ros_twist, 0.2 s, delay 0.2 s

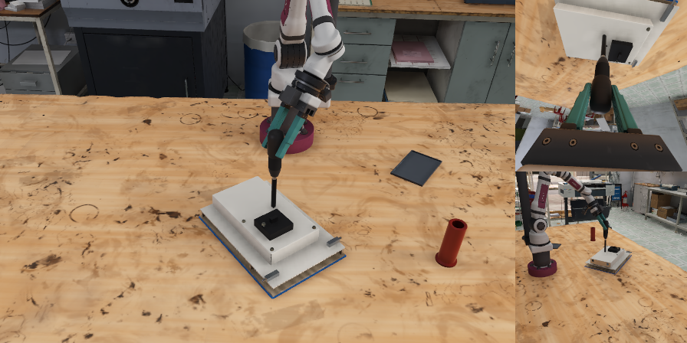R 408 -40 239, 37 -44 -82, 76 65 0, 36. Camera 1276 -46 815, -80 -3 -60, -4 100 0

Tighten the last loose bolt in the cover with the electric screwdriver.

twist: {linear: {x: 0.004, y: 0.001, z: -0.009}, angular: {x: 0.00, y: 0.00, z: 0.00}}
gripper: {position: 0.026}
